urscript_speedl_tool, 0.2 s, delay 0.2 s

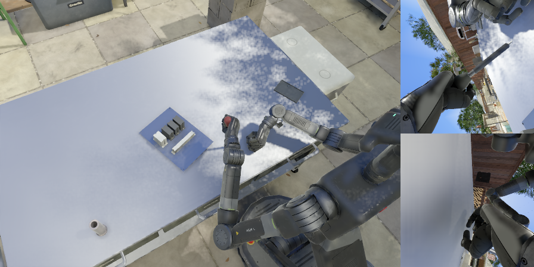R 282 1228 648, -81 57 -9, 10 -1 -100, 0, tips 18 36 106, 19 58 107, 7 43 71, -10 41 62, -21 40 56. L 140 1062 687, -61 30 74, -72 17 -67, 0, tips 35 -63 103, 20 -36 69, 6 -35 69, -9 -31 65, -21 -30 63. Base. Camera 1244, 4 87 50, 100 -4 0

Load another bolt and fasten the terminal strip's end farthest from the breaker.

speedl(in_tool([-0.055, -0.138, -0.166, 0.28, 0.12, 0.83]), a=5) # right
rq_move(242) # right
set_thumb([0.000, 0.000, 0.000]) # right
set_index([0.000, 0.000, 0.000]) # right
set_middle([0.000, 0.000, 0.000]) # right
set_ring([0.000, 0.000, 0.006]) # right
set_little([0.000, 0.000, 0.000]) # right
speedl(in_tool([-0.106, 0.063, 0.154, -1.01, -0.25, 0.24]), a=5) # left
rq_move(255) # left
set_thumb([0.000, 0.000, 0.000]) # left
set_index([0.000, 0.000, 0.000]) # left
set_middle([0.000, 0.000, 0.000]) # left
set_ring([0.000, 0.000, 0.000]) # left
set_little([0.000, 0.000, 0.000]) # left
set_base([0.000, 0.000, 0.00])
